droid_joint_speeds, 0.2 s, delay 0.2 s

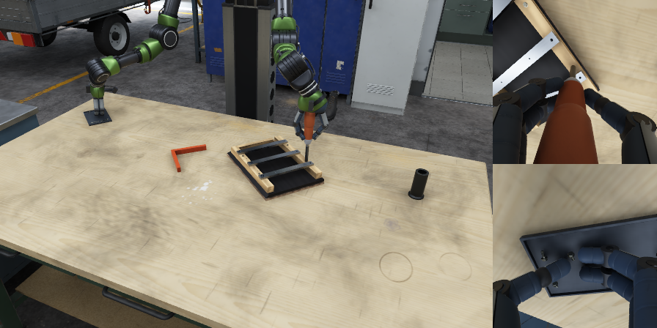R joints 21 18 66 -42 -95 -64, 504 -478 4, 8 -12 -99, 69 72 -3, 8, tips 0 -13 130, 12 12 131, -12 12 130. L joints 23 31 70 -38 -88 -108, 603 509 145, 2 1 -100, -13 99 0, 19, tips 0 16 144, 12 -21 146, -12 -19 146. Torso joints 658. Base. Camera 1759 776 764, -78 -33 -53, -39 92 0

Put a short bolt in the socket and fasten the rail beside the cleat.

[-0.01, -0.01, 0.02, 0.00, -0.02, 0.00, 1.00, 0.000, 0.013, 0.000, 0.000, -0.010, 0.000, 0.000, -0.010, 0.000, 0.00, 0.00, 0.00, 0.00, 0.00, 0.00, 0.97, 0.000, 0.000, 0.000, 0.000, 0.000, 0.000, 0.000, 0.000, 0.000, 0.000, 0.000, 0.000, 0.00]
